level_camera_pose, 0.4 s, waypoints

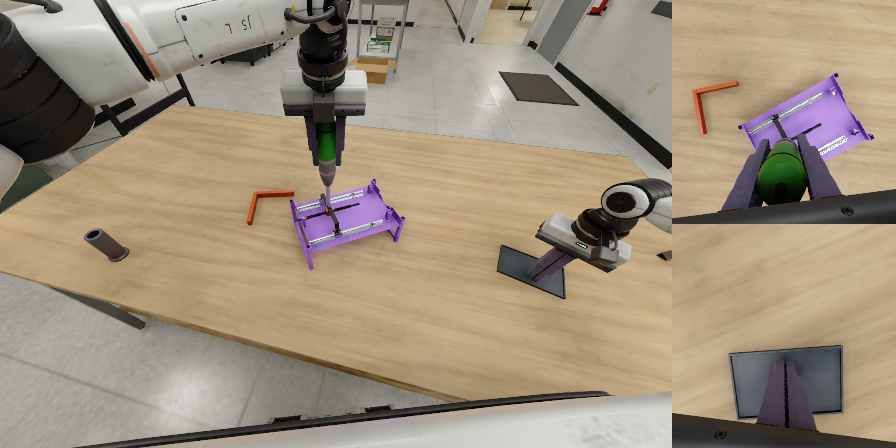R 495 524 280, 0 100 0, -73 0 68, 1. L -19 285 426, 0 98 21, 100 0 1, 36. Base. Head -5 50. Camera 539, 0 76 65, 100 0 0
R624631320500600500427500568001 L495571356500598521600500501036 B500500500 E500500

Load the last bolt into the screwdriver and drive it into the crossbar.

R624631320500600500427500568000 L495573357500598521600500501000
